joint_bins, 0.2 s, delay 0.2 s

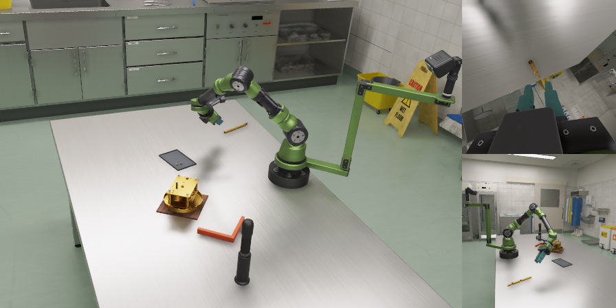R joints 60 43 -41 104 -48 60 -53, -178 -397 98, -77 13 -62, -41 -85 33, 22. Camera 1715 333 1079, -82 -28 -50, -36 93 7

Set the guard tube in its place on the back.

128 162 98 118 185 121 65 61
